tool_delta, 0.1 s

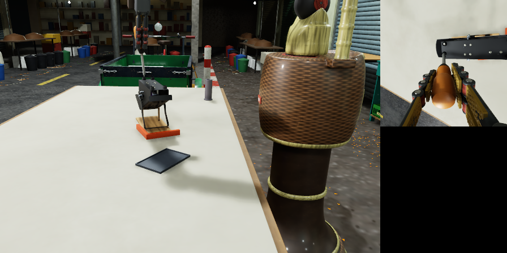R -191 68 1247, -10 94 33, 29 34 -89, 34. Base. Camera 400, 0 31 95, 100 -1 0

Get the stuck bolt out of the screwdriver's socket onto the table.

R500500499500500500484 B500500500
